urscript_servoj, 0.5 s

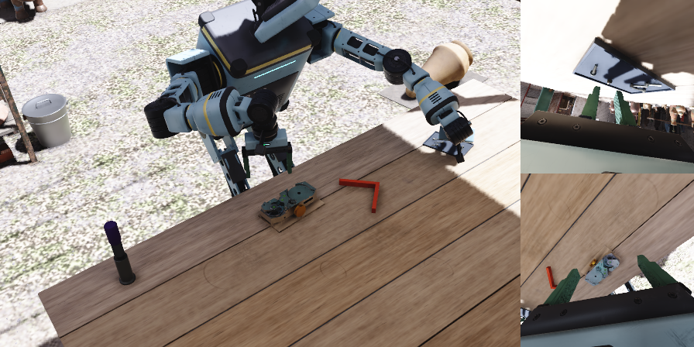R joints 137 47 -89 86 -80 104 71, 556 -302 267, 0 0 -100, -51 -86 0, 104. L joints 114 23 -119 34 81 -106 -41, 576 465 36, -48 60 -64, -78 -63 0, 26. Torso joints 357. Base. Camera 1666 -995 1288, -67 40 -62, 57 82 -8
servoj([2.3879, 0.8155, -1.5490, 1.5070, -1.3888, 1.8104, 1.2471]) # right
rq_move(15) # right
servoj([1.9859, 0.3967, -2.0691, 0.5956, 1.4078, -1.8542, -0.7081]) # left
rq_move(194) # left
set_torso([0.357])
set_base([0.000, 0.000, 0.0000])

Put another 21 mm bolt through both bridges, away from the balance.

servoj([1.9760, 0.3914, -2.0670, 0.5838, 1.4057, -1.8475, -0.7097]) # left
rq_move(205) # left
